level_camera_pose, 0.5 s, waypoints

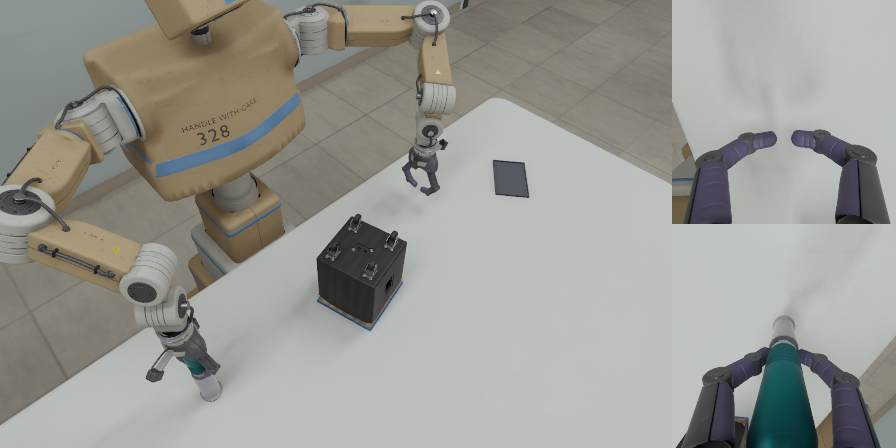R -288 912 414, 1 100 2, -89 0 45, 25, tips 0 -22 146, 0 20 146. L 220 998 983, 0 100 0, 67 0 -75, 14, tips 0 16 130, 0 -15 131. Base. Camera 1038, -1 76 65, 100 2 0
R428728354501600502411500545025t500500500i500500500 L555749496500600500567500425014t500500500i500500500 B500500500

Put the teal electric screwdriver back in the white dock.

R427728353501600502411500545030t500496500i500503500
